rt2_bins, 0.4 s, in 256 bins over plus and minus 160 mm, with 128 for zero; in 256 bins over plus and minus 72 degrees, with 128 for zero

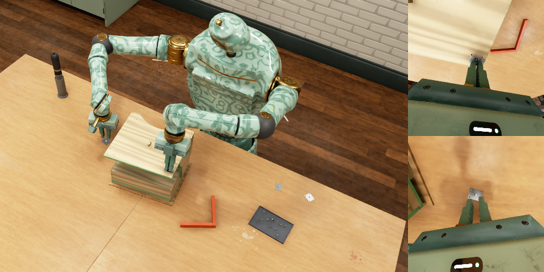R 495 -370 35, -4 -2 -100, 35 -94 1, 14. L 629 8 224, 27 4 -96, -15 99 0, 3. Camera 1436 442 1442, -61 -24 -75, -45 89 8

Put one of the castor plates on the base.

0 128 128 128 128 128 128 222 128 128 123 128 128 128 255
